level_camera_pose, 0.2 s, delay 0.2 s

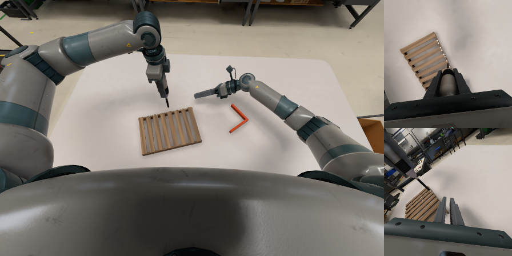R 28 623 482, -90 44 6, 34 59 73, 12. L -127 504 415, -1 100 0, 5 0 100, 36. Base. Camera 710, 0 91 42, 100 0 0
R507656370410544506534559573012 L468626354499600500505500600036 B500500500

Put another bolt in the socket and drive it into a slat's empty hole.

R536658371426567504564569532012 L469632353500600500505500600000
